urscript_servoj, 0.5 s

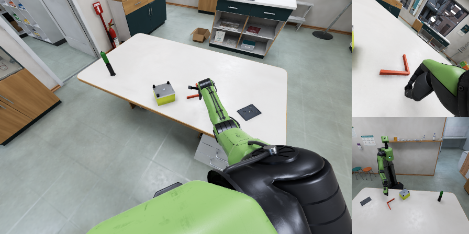R joints 30 23 61 -62 34, 621 -420 844, 0 0 -100, 76 -65 0, 5, tips 15 32 124, 15 60 125, 6 45 62, -10 43 55. Torso joints 762. Base. Head -22 56. Camera 116 -27 1505, 52 -21 -83, -38 -93 0
servoj([0.5309, 0.3976, 1.0698, -1.0809, 0.5894])
rq_move(241)
set_thumb([0.015, 0.032, 0.124])
set_index([0.015, 0.060, 0.125])
set_middle([0.006, 0.045, 0.062])
set_ring([-0.010, 0.043, 0.055])
set_torso([0.762])
set_base([0.000, 0.000, 0.0000])
set_head([-0.3855, 0.9772])

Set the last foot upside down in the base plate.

servoj([0.7247, 0.2502, 0.8994, -1.0230, 0.3095])
rq_move(255)
set_thumb([0.016, 0.041, 0.121])
set_index([0.017, 0.051, 0.123])
set_ring([-0.010, 0.043, 0.056])
set_base([0.000, 0.000, 0.0001])
set_head([-0.3847, 0.9745])
